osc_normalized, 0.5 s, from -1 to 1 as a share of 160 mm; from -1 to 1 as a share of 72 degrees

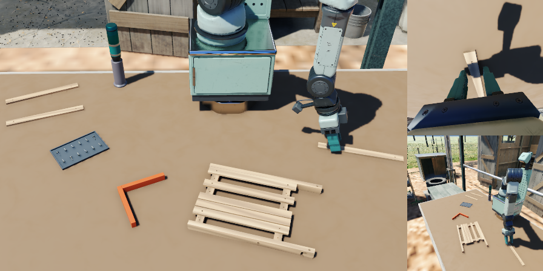R 260 302 26, 9 33 -94, -97 26 0, 36. Camera 1209 -91 915, -74 0 -67, 1 100 0

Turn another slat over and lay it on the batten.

[0.060, 0.226, -0.023, -0.171, 0.046, 0.000, 0.23]
